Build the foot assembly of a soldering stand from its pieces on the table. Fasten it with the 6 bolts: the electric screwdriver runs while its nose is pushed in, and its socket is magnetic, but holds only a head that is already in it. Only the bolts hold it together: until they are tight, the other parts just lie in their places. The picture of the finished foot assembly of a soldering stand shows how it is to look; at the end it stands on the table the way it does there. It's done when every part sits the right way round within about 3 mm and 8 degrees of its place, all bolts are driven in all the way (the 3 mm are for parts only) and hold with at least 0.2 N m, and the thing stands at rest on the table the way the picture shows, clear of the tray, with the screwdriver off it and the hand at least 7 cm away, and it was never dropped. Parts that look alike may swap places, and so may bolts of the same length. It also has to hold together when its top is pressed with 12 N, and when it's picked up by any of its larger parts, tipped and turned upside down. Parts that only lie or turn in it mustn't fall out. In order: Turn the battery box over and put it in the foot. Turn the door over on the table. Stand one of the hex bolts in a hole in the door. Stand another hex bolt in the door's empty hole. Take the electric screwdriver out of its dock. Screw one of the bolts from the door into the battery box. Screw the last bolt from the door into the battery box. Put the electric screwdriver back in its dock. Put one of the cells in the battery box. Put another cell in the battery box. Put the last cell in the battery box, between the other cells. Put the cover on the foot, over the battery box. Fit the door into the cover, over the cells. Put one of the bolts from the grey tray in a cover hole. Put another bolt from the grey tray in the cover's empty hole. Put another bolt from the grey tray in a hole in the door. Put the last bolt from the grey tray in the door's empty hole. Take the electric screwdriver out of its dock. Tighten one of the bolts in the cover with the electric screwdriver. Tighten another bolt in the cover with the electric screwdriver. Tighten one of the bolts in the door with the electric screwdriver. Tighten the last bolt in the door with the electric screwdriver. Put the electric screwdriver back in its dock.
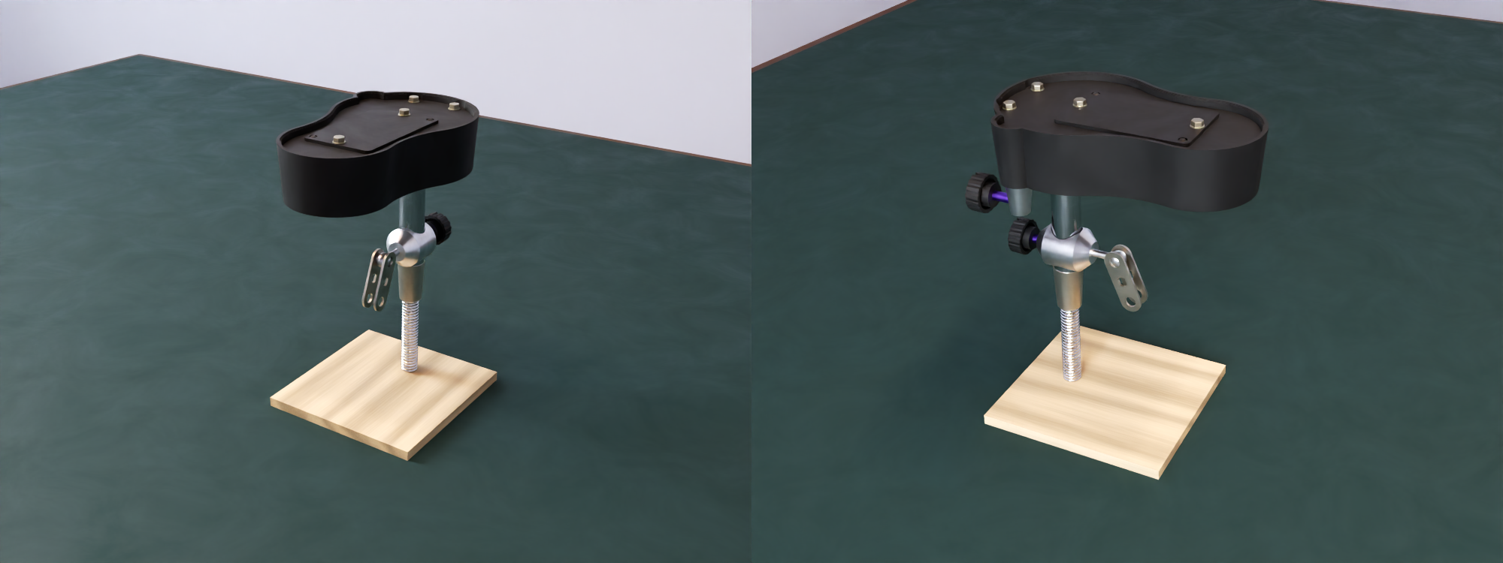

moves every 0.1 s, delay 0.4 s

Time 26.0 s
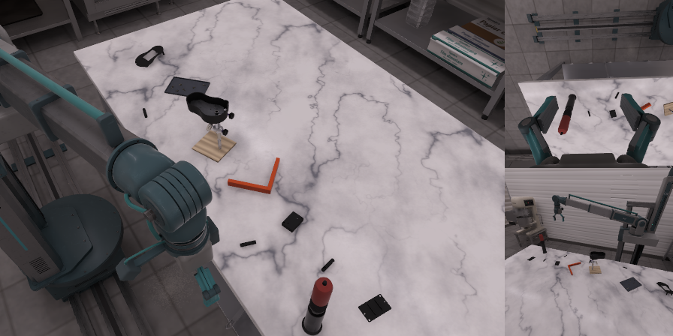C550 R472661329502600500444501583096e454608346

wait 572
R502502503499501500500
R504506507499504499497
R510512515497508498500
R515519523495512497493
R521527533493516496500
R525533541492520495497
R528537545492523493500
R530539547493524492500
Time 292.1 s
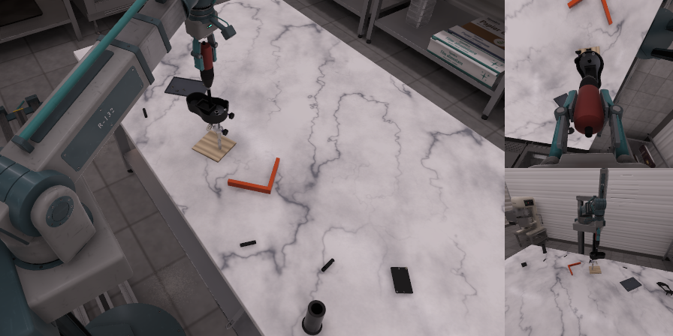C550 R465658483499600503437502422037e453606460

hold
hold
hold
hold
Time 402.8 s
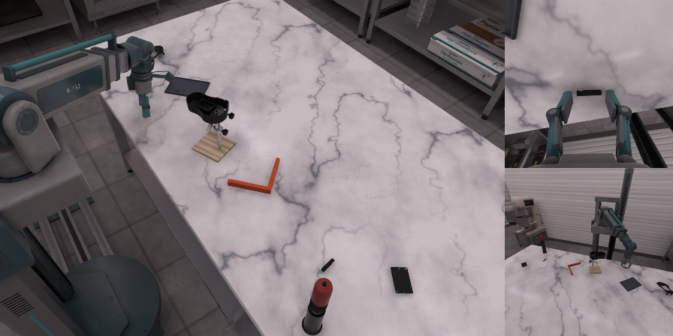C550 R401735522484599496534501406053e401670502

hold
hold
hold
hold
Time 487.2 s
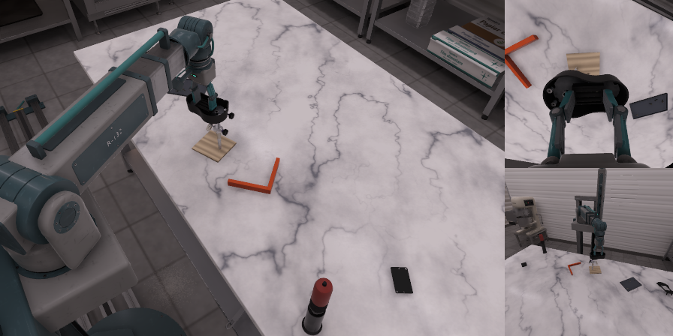C550 R461695483503600502418501557047e449636460

R492484513500504500488
R487484523500508499500
R481487534501512499490
R474491545501516498500
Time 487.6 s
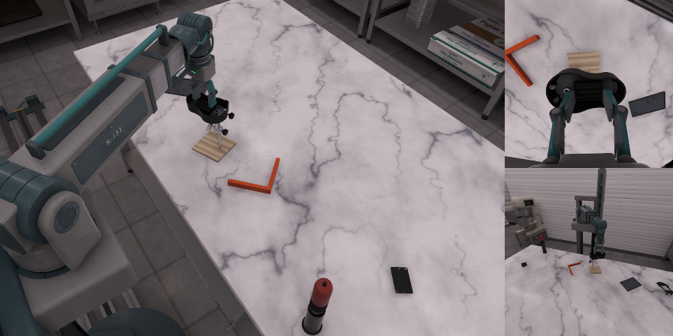C550 R461691484503600502418501557045e449633460

R470496553502519498494
R467502558502521498500
R465509560503522499500
R464515560503523499500
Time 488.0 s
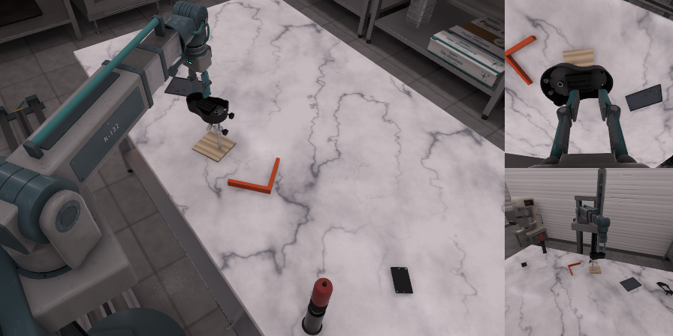C550 R456686492504600502424502565024e445629468

R463519560503523499500
R464521559503523499500
R464523559504523500500
R465523559504523500500
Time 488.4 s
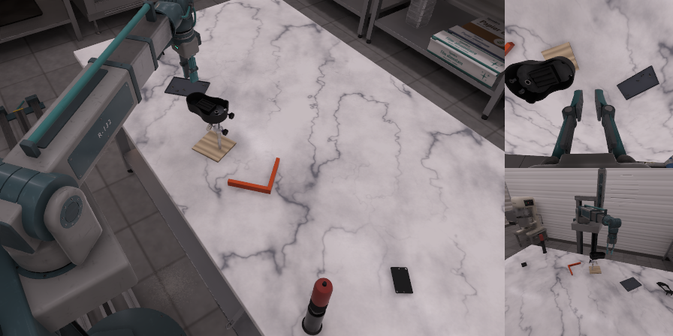C550 R447687508506600503439502579020e436631485

R466524558504524500500
R466524559504524500500
R466524559505525500500
R466523559505525500500
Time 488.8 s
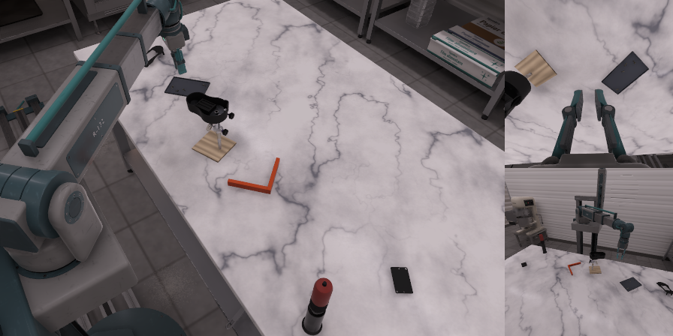C550 R436694526508600504460500592020e426636501

R465523558505525500500
R465523558505525500500
R464524557505525501500
R465524557505525501500
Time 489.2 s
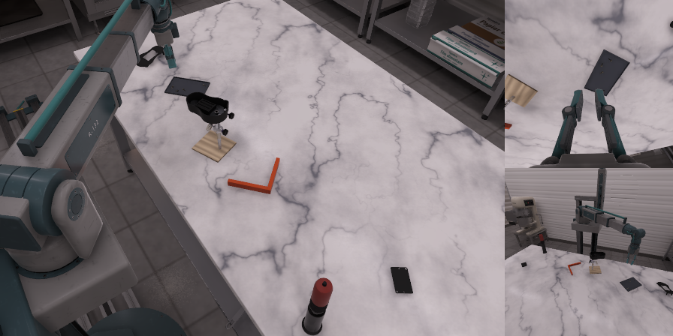C550 R426701544510599506485496599020e417643518

R466524558506525501500
R467523559506526501500
R467524560506526502500
R466525560506526502500
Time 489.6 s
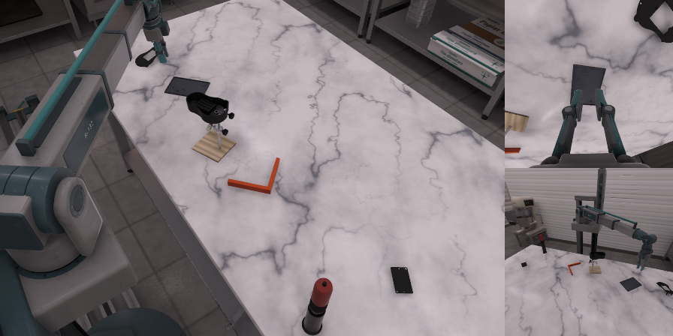C550 R415708561511599508511491599020e407650534

R466525559506526502500
R467524556506525502500
R470522550505523502500
R475521541504519502500
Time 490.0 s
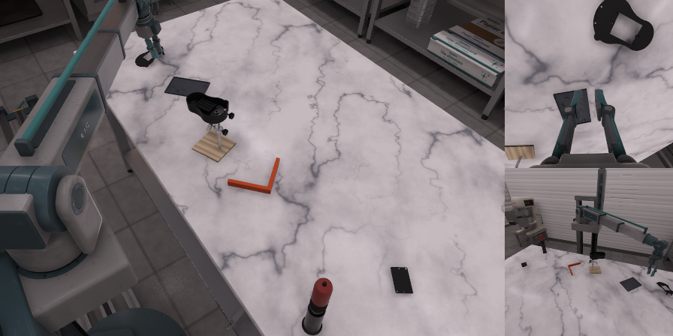C550 R405716579513599510538486592020e397656551

R482518531503514501500
R488515520503509501500
R493511512
hold
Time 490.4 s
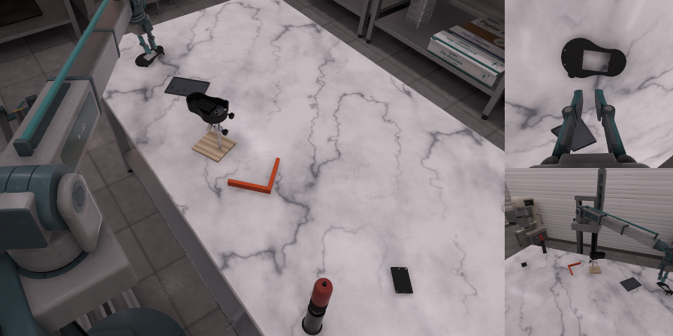C550 R394724598514598512562482576020e388663566

hold
hold
R500501500
hold
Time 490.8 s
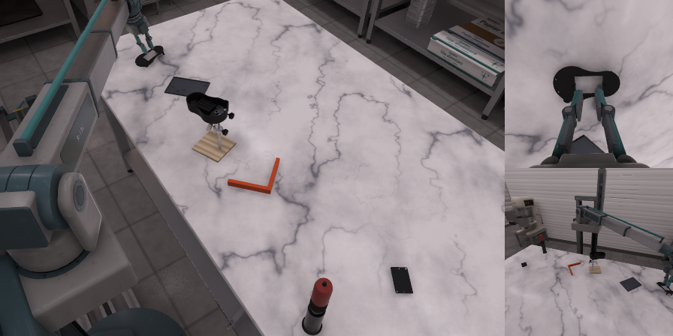C550 R391728603514598513568481571020e385667571

hold
hold
hold
hold
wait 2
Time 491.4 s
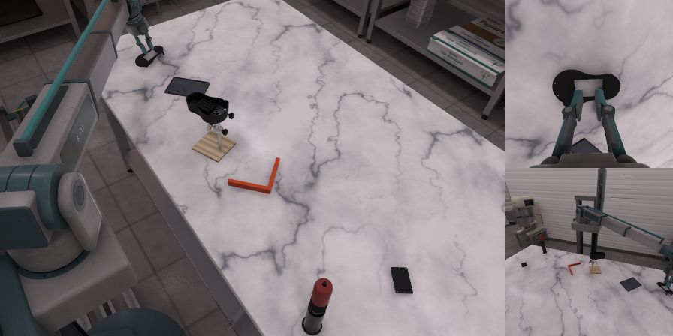C550 R391728603514598513568481571020e385667571

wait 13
R500501500
R500505501
R501510502
R501515503
R502517503
R502515502
R501511502
R501507502
R500504501
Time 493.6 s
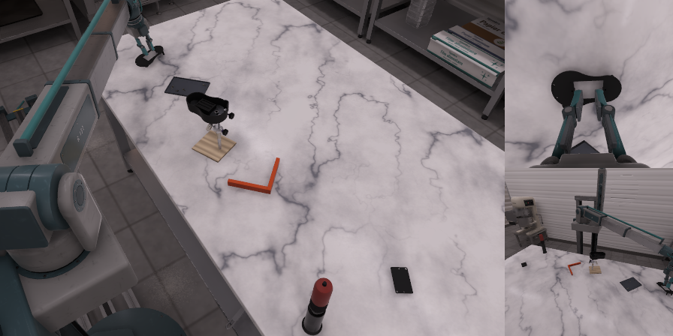C550 R391731604514598513568481571020e385671571

hold
R500501500
hold
hold
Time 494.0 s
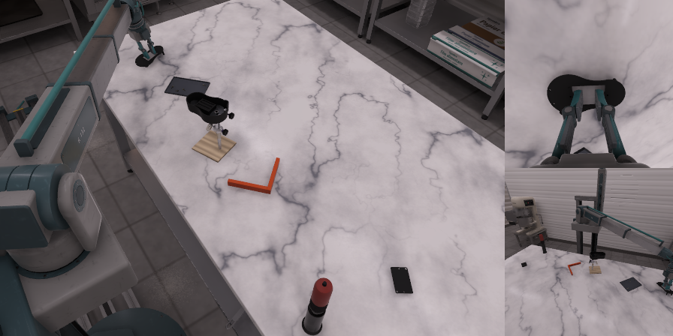C550 R392735604514598513568481571020e386673572

hold
hold
hold
hold
hold
R500500500499500500515
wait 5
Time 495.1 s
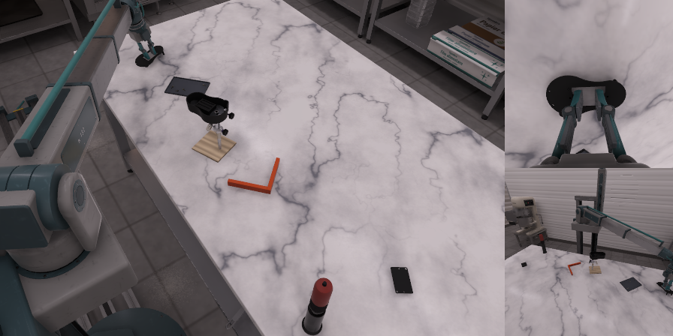C550 R392735604514598513568481571020e386673572

hold
hold
hold
hold
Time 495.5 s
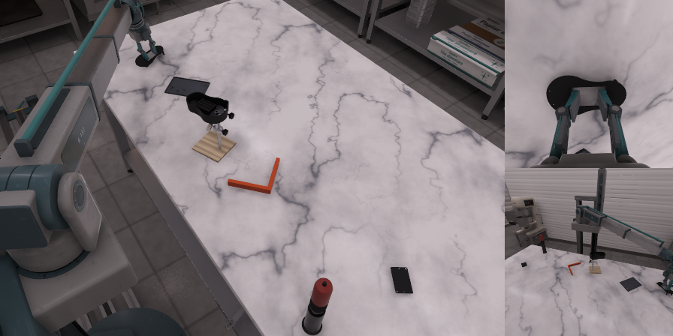C550 R392735604514598513568481571033e386673573

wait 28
R500498500
R500496500
R500493500
R501490499500499500500
R503487496500497500500
R506485489499495499500
R512481479498491499500
R518478468497487499500
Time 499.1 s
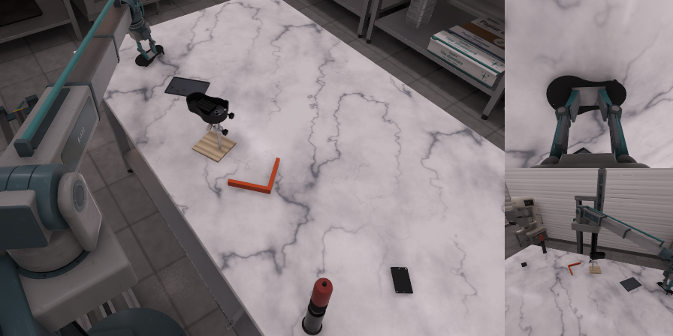C550 R392734604514598513568481571033e386672573

R524475458496482499500
R529472450495478498500
R532471447495476498500
R533472445494475498500
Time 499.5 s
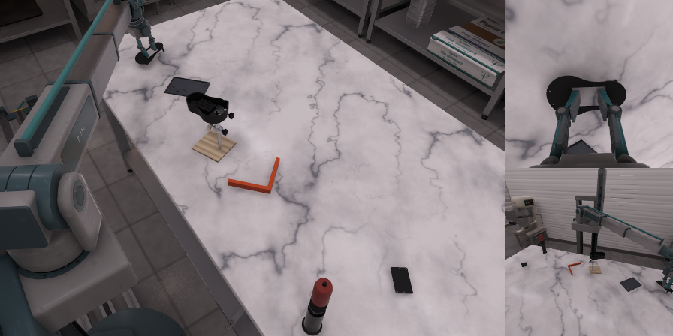C550 R394729601514598512564482575033e388667568

R532473444494475499500
R532473443494475499500
R533472442495475499500
R533471442495475499500
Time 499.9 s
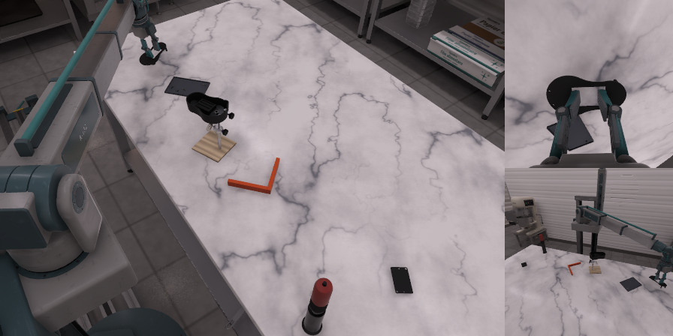C550 R403721586513599511545484588033e397659553

R534472442495476499500
R533472442495476499500
R533472442495476500500
R532472442495476500500
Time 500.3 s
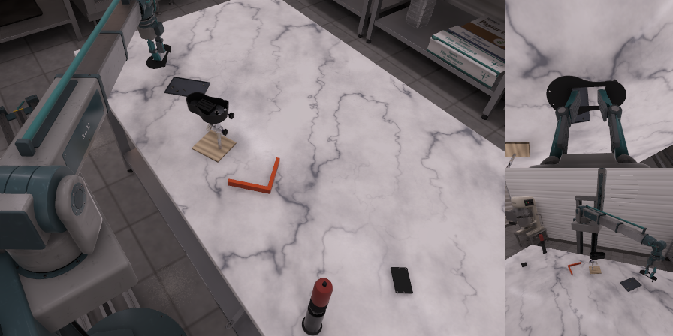C550 R414711566511599508517490598033e407651537

R532473442495476500500
R532472442496476500500
R532472442496477500500
R533472442496477501500
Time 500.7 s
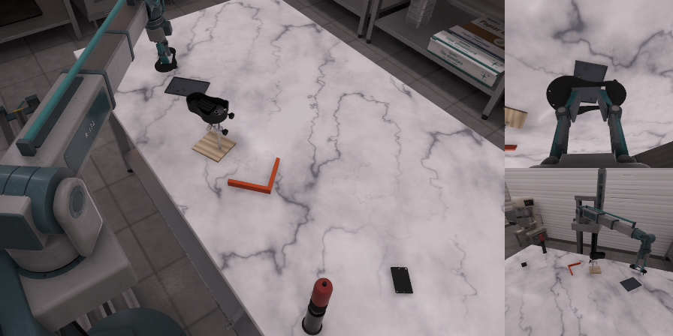C550 R423703551510599507494494600033e416643521

R534473442496477501500
R534475441496477501500
R534478440496477501500
R533481439497477501500
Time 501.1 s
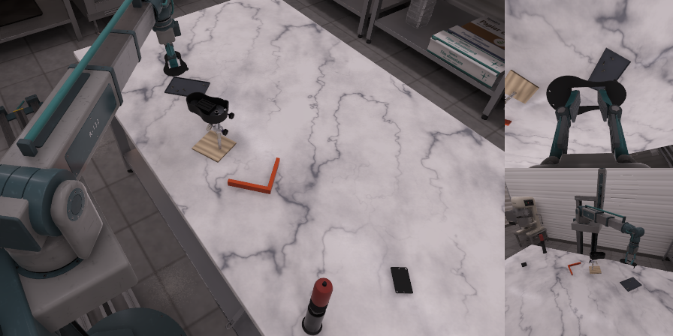C550 R434694531508600505467498594033e425636504

R534484439497477501500
R534486440497477502500
R534487441497478502500
R532490443497479502500
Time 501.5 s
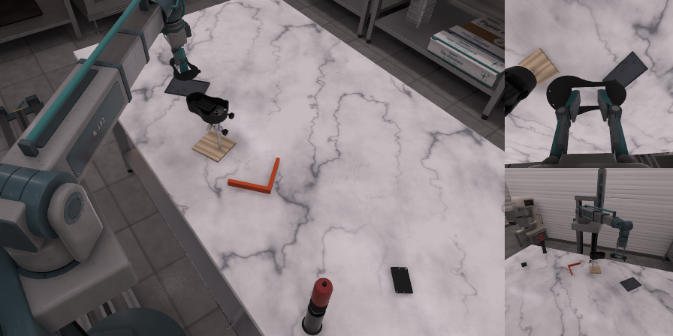C550 R443687516506600503447501585033e435629488

R528496450498482502500
R522501459498485501500
R516508471499490501500
R511511482499494500500
